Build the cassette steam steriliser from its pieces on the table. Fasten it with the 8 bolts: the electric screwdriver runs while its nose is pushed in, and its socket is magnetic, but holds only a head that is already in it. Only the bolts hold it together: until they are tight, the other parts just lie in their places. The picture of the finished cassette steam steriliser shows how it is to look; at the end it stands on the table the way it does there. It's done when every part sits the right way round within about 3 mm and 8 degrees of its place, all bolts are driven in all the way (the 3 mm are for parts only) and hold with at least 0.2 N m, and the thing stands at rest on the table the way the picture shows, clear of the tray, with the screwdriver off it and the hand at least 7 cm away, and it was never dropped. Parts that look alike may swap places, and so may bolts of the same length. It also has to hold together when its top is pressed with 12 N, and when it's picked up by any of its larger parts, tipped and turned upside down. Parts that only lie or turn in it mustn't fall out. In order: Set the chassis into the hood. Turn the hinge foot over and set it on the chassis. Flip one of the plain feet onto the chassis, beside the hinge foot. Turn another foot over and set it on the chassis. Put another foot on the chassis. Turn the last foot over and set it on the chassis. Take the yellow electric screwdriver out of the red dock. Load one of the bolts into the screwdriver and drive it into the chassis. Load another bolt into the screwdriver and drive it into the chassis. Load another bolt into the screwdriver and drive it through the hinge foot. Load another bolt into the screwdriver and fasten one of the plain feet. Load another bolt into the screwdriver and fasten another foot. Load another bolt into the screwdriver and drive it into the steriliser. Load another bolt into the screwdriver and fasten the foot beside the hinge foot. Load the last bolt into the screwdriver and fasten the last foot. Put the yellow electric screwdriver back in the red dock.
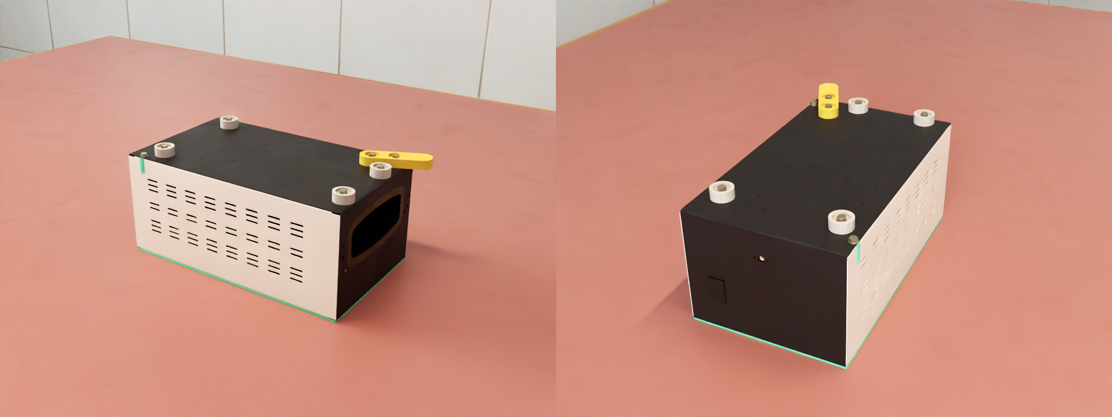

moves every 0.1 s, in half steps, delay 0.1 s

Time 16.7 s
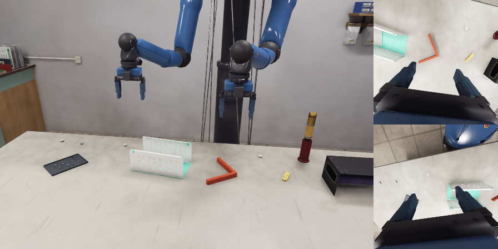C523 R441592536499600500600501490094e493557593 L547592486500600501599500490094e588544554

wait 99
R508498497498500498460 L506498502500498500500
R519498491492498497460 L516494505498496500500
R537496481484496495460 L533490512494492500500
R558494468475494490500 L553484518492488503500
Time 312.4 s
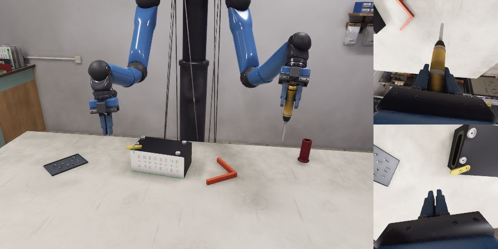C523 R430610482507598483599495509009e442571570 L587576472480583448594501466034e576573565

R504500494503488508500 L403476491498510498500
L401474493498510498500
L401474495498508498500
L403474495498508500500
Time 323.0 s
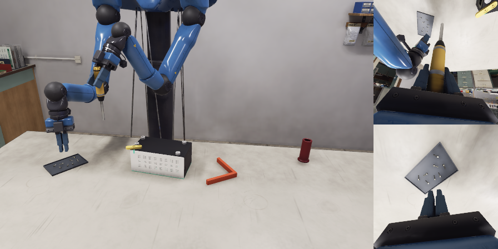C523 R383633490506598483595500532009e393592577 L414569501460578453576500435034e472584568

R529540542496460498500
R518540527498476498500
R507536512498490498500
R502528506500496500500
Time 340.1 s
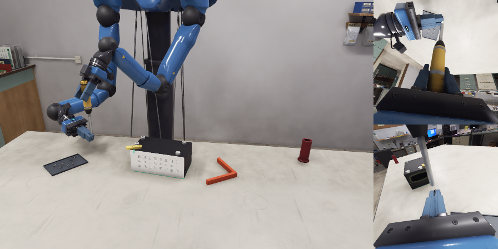C523 R404627507582530451448499414003e394601606 L400583502459578453576500434034e470586573

R500498502 L500512500
L502510502
L502506502
L500504500
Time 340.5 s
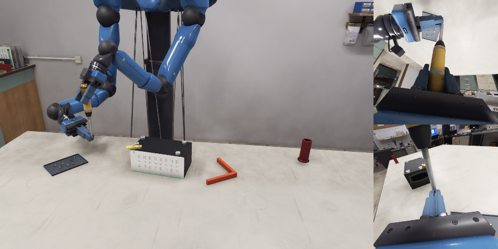C523 R404627508582530451448499414003e394601606 L400586502459578453576500434034e471587574

L500506500
R502496500498500494500 L500506502
R502496500493500486500
R502494498489500481500 L500504502
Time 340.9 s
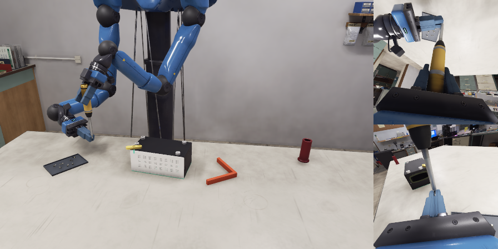C523 R404627508582528450448500414003e394601606 L400586502460579453576500435034e471587574

R502496498487500479500
R502496500487500479500
R502494500487500481500
R502494498487500481500
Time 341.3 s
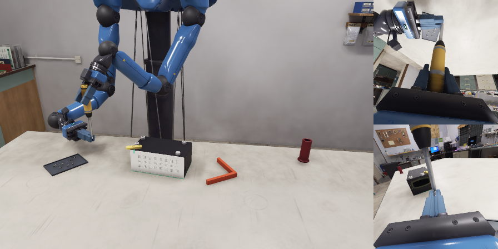C523 R405627507585510449448500414003e393601605 L400586502460578453576500434034e471587574

R502496498489500479500
R502496498491500483500 L500506502
L500508500
L502510500
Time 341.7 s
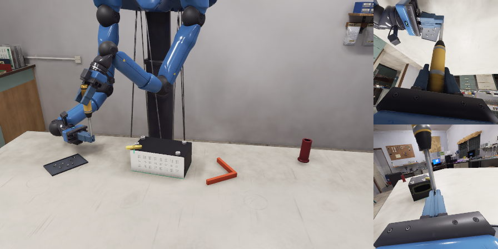C523 R405627507585496448448500414003e391600602 L400587502459578452576499435034e471587574

hold
L504508502502500500500
L502506504
R500496502500500500500 L500506504
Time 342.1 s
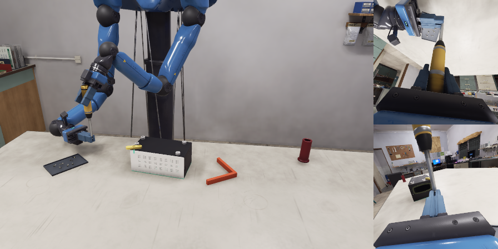C523 R405627507586496448448500414003e391600601 L400587502459578453576500435034e472588574

R500498502502500504500 L496506504
R498498500505500508500 L496506502
R498496500505500510500 L498504500
R500496502505500508500
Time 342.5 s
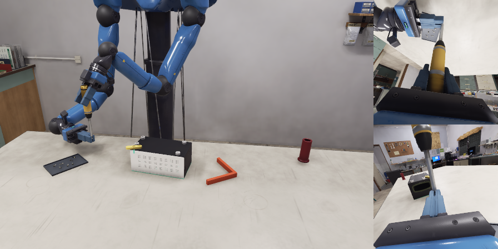C523 R404627507586502448448500414003e392601602 L399587502460578453576499435034e471587575

R502496500502500506500 L502504502
R502496500500500502500 L502502502
R500496500498500498500 L500500502
R500496500498500494500 L500498502
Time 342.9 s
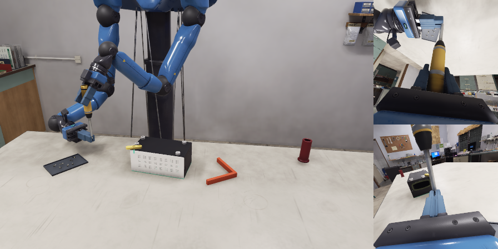C523 R405627507585506448448500414003e392601603 L400587502459578453576500435034e471587574

R502498500495500492500 L500496502
R502498500495500492500
hold
hold
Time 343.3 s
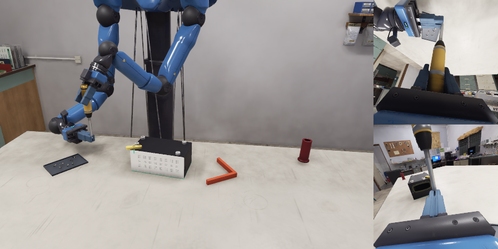C523 R405627507586500448448500414003e392601603 L400587502459578453576500435034e471587574

hold
hold
R502500500500500500505
hold
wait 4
